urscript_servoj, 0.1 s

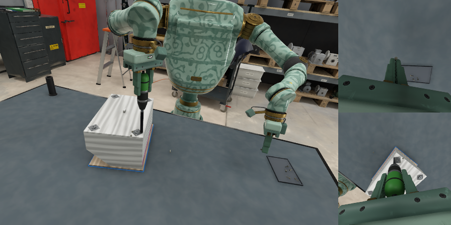R joints 89 27 -70 63 124 -129 30, 590 -225 331, -1 -1 -100, 77 -64 0, 34. L joints 65 37 -74 79 83 -86 132, 571 244 129, 24 0 -97, -88 42 -22, 2. Torso joints 385. Base. Camera 1129 -148 574, -86 2 -51, -4 99 10
servoj([1.5492, 0.4681, -1.2258, 1.0993, 2.1568, -2.2523, 0.5278]) # right
rq_move(175) # right
servoj([1.1319, 0.6387, -1.2892, 1.3719, 1.4427, -1.5017, 2.3119]) # left
rq_move(251) # left
set_torso([0.385])
set_base([0.000, 0.000, 0.0000])

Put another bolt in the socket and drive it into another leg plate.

servoj([1.5413, 0.4699, -1.2221, 1.1021, 2.1463, -2.2421, 0.5216]) # right
rq_move(197) # right
servoj([1.1385, 0.6155, -1.2722, 1.4170, 1.5437, -1.4670, 2.3905]) # left
rq_move(255) # left
